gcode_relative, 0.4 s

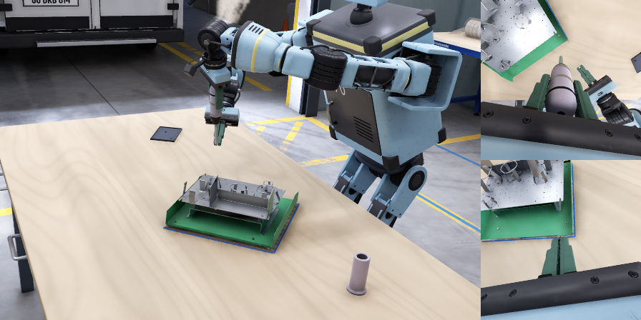R 493 -146 894, 42 61 -67, 82 -58 -1, 2. L 568 -14 1077, -17 -23 -96, 1 -97 23, 36. Base. Camera 1226 1378 1546, -44 -81 -39, -89 45 6

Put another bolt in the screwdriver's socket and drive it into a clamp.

T1 G91 G1 X0.0 Y0.0 Z0.0 A0.0 B0.0 C0.0 S0.0
T2 G91 G1 X-20.6 Y-52.8 Z-12.6 A-4.3 B2.3 C-0.5 S0.0
